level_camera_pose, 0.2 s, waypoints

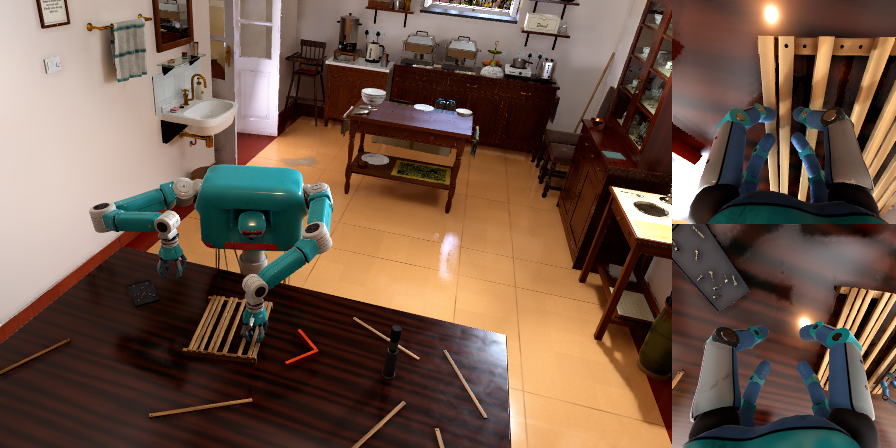R -518 1139 1569, 1 100 1, 74 -1 -67, 50, tips 0 -32 123, 31 0 123, 0 31 123, -31 0 123. L -188 1263 1386, 0 100 -4, -76 -3 -65, 33, tips 0 23 123, 21 0 123, 0 -24 123, -22 0 123. Base. Camera 2069, 4 49 87, 100 -8 0
R370785642501600501574499433050t500500500i500500500m500500500r500500500 L453816597500600496424497435033t500500500i500500500m500500500r500500500 B500500500

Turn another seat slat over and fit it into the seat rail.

R371784642501600501574499433049 L453807597500600506424504435034t500501500i502500500r499500500
